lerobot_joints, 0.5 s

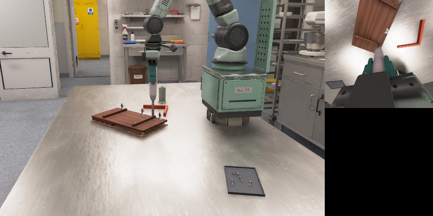R joints -5 23 1 130 0 27 20, 354 8 207, 0 0 -100, -24 -97 0, 32. Camera 513 1210 443, -16 -94 -29, -99 16 0
{"j1.pos": -5.2, "j2.pos": 22.9, "j3.pos": 0.8, "j4.pos": 130.3, "j5.pos": -0.1, "j6.pos": 26.8, "j7.pos": 19.9, "grip.pos": 34}

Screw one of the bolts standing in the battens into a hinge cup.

{"j1.pos": -5.5, "j2.pos": 21.0, "j3.pos": 0.7, "j4.pos": 130.0, "j5.pos": -0.3, "j6.pos": 29.0, "j7.pos": 20.2, "grip.pos": 1}
